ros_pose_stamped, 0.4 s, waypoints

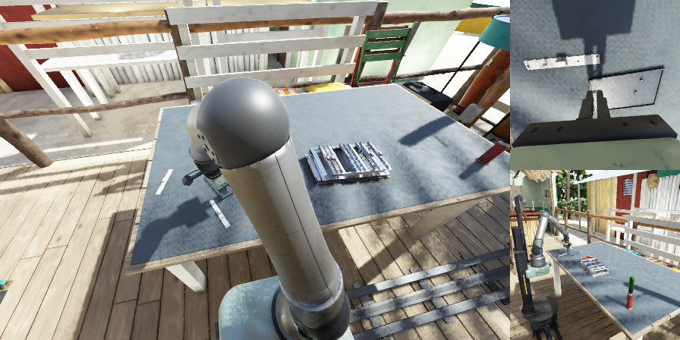R 454 163 42, 7 -16 -98, 91 40 0, 6. Base. Camera 10 134 629, 66 -14 -74, -20 -98 0
pose: {position: {x: 0.4539, y: 0.1626, z: 0.0417}, orientation: {x: 0.544, y: 0.834, z: -0.046, w: 0.074}}
gripper: {position: 0.0061}
base: {forward: 0.0000, left: 0.0000, turn_left: 0.000}

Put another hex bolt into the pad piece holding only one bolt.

pose: {position: {x: 0.4228, y: 0.1852, z: 0.0406}, orientation: {x: 0.542, y: 0.831, z: 0.069, w: -0.105}}
gripper: {position: 0.0037}
